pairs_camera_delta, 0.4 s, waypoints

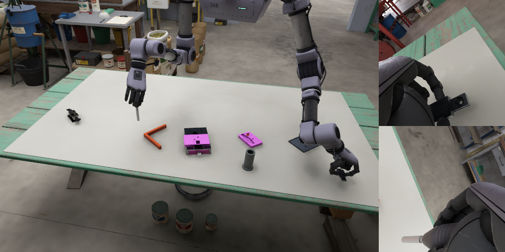R -228 -108 1177, -33 73 59, 23 67 -70, 25, tips 15 26 124, 22 67 126, 5 66 125, -12 59 122, -31 61 109. L 604 196 1094, -1 82 57, -100 2 -4, 11, tips 15 -29 108, 22 -64 108, 5 -45 63, -12 -43 56, -28 -40 51. Base. Camera 827, 1 -82 -58

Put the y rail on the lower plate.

R: position x=+0 y=-1 z=+0 rotation rx=-0.3 ry=-0.4 rz=-0.5 grip=-14 thumb thumb_x=+5 thumb_y=+39 thumb_z=-16 index index_x=-2 index_y=-24 index_z=-9 middle middle_x=-1 middle_y=-13 middle_z=-6 ring ring_x=+0 ring_y=+0 ring_z=+0 little little_x=-1 little_y=+1 little_z=+0 | L: position x=+0 y=-34 z=-25 rotation rx=+0.4 ry=+0.1 rz=-0.1 grip=-11 thumb thumb_x=+1 thumb_y=-5 thumb_z=-2 index index_x=+0 index_y=+5 index_z=-2 middle middle_x=+0 middle_y=+0 middle_z=+0 ring ring_x=+0 ring_y=+0 ring_z=+0 little little_x=+0 little_y=+0 little_z=+0 | base forward=+0 left=+0 turn_left=+0.0
